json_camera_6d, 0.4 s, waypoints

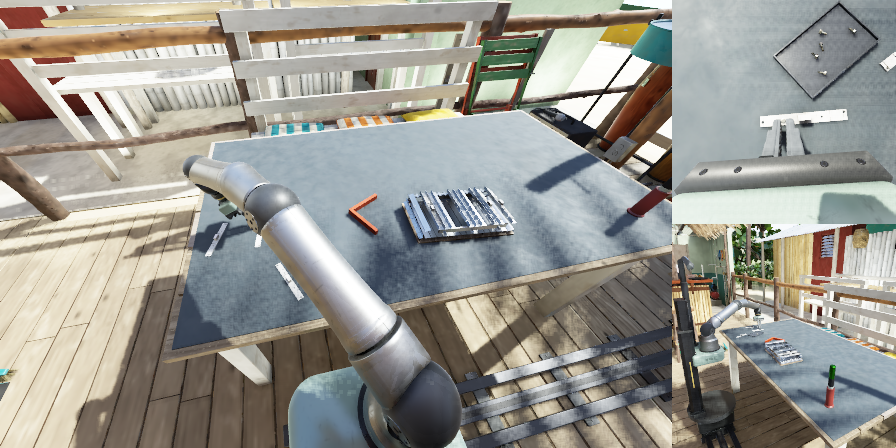R -266 -19 825, 47 58 67, 6 74 -67, 6. Base. Camera 629, 0 -67 -74
{"arm": {"position": [-0.266, -0.019, 0.825], "rotation": [0.883, -0.354, -0.309, 0.060, 0.737, -0.673], "gripper": 0.006}, "base": [0.000, 0.000, 0.000]}

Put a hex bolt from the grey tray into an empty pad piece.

{"arm": {"position": [-0.265, -0.014, 0.829], "rotation": [0.883, -0.353, -0.309, 0.060, 0.737, -0.673], "gripper": 0.004}, "base": [0.000, 0.000, 0.000]}
